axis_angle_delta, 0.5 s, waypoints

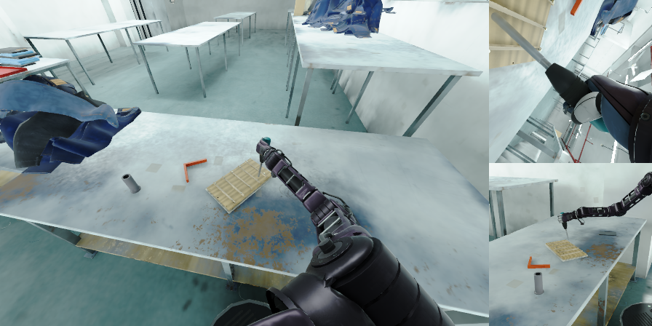R 583 -499 176, 41 -85 -34, 89 45 -6, 0, tips 14 37 101, 17 43 103, 4 39 101, -10 38 100, -23 51 92. Base. Head -34 44. Camera 119 -50 693, 59 -40 -70, -56 -83 0

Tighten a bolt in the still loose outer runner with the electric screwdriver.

position: -0.9 -0.4 2.4; rotation: -0.91 -0.41 -0.02 17.3; thumb: 0.4 1.9 -0.9; index: -0.1 -2.0 -1.1; middle: 0.0 0.0 0.0; ring: -0.1 0.1 0.1; little: 0.1 -0.2 0.0
base: 0.0 0.0 0.0
